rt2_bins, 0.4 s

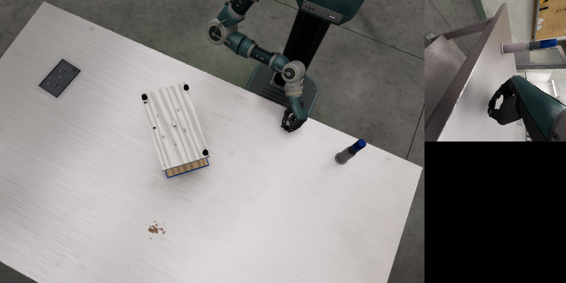R 390 86 24, 62 -18 -77, 27 96 0, 6, tips 15 31 124, 16 60 125, 6 45 62, -10 43 56, -21 41 51. Base. Camera 943 26 1310, -28 -13 -95, -44 90 1

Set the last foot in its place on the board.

0 130 127 128 152 210 133 255 128 128 128 128 128 128 128 128 128 128 128 128 128 128 128 128 128 128
